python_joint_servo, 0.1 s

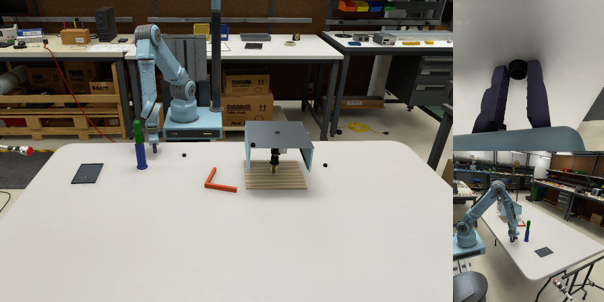R joints 31 34 16 130 -32 23 -97, 425 -116 14, 0 0 -100, -99 -17 0, 20. Torso joints 430. Base. Camera 1882 163 811, -87 4 -49, 4 100 1
arm.servo_j([0.538, 0.585, 0.285, 2.270, -0.567, 0.404, -1.696])
arm.gripper.move(0.020)
torso.move(0.430)
base.move(0.000, 0.000, 0.000)

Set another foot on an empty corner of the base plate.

arm.gripper.move(0.000)
